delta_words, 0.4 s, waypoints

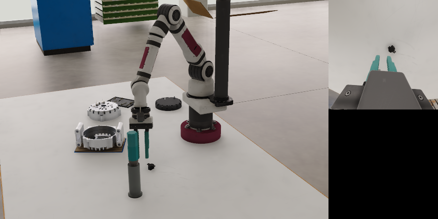R -96 739 1452, 1 97 -23, 100 -2 -4, 21. Camera 1561, -1 36 93, 100 2 0

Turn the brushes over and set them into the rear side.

R right 6 down 5 near 8 tipaway 18 cw 21 tipright 4
